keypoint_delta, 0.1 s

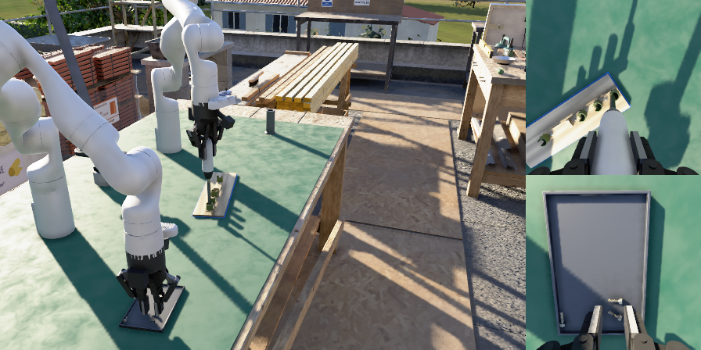R -228 659 770, 0 100 0, 98 0 -17, 21. L -153 490 1226, 0 100 -1, -61 -1 -79, 32. Camera 702, 0 42 91, 100 -1 0

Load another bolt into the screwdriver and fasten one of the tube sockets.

R500500500 L500505500519500525481500475
